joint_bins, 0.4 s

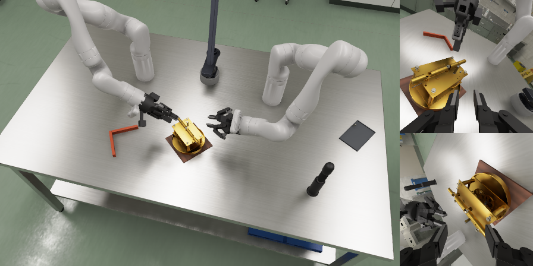R joints -27 43 -40 124 -59 33 38, 397 -74 151, -4 81 -59, -24 -58 -78, 60. L joints -28 51 -32 118 -49 52 121, 369 101 147, -23 -87 -43, -90 2 44, 24. Camera 1139 258 1235, -54 -15 -83, -25 97 -1

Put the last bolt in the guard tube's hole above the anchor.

128 128 128 128 128 128 128 180 127 108 157 138 136 141 86 72
